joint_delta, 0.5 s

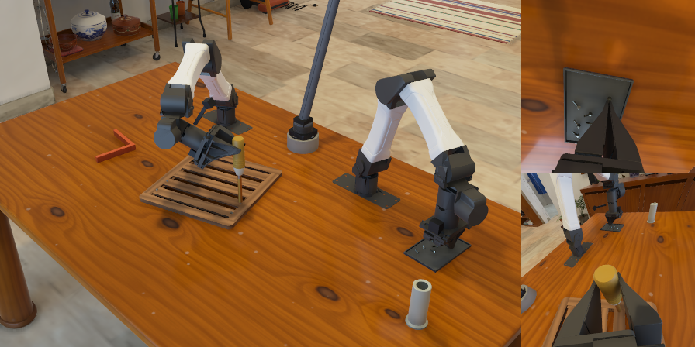R joints 33 42 63 64 24 101, 365 107 192, -43 80 -41, 88 48 1, 31. L joints -72 17 110 53 90 -76, 119 615 15, 0 0 -100, 7 100 0, 1. Camera 1321 1198 1026, -58 -61 -54, -72 69 -2

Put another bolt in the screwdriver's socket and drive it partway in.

R500500500500500500490 L500500500500500500499
